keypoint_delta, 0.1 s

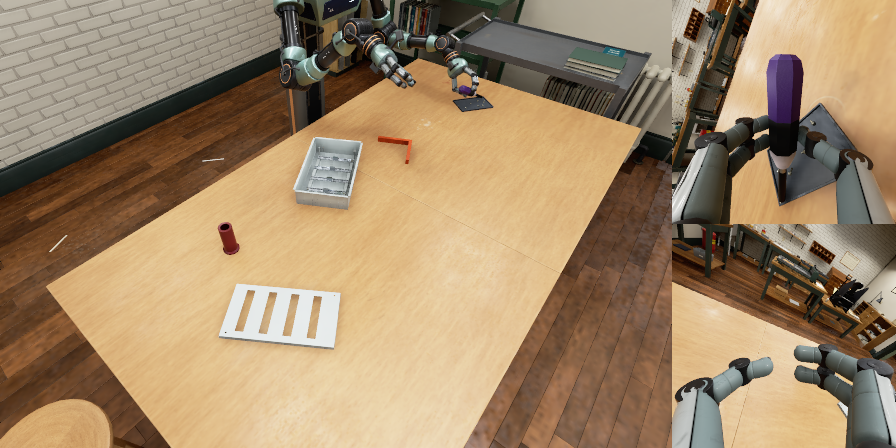R 204 513 1028, 62 36 -70, -52 -49 -70, 20, tips 0 -19 129, 12 18 131, -12 18 131. L 561 806 1557, 39 53 -75, -64 75 19, 24, tips 0 21 146, 12 -21 146, -12 -21 146. Base. Camera 877, -1 72 69, 100 1 0

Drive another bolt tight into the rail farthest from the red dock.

R500500500499500500499500500t500501500i500500500m500500500 L490514502532465489510483501t500476490i500518494m500518494 B500500500
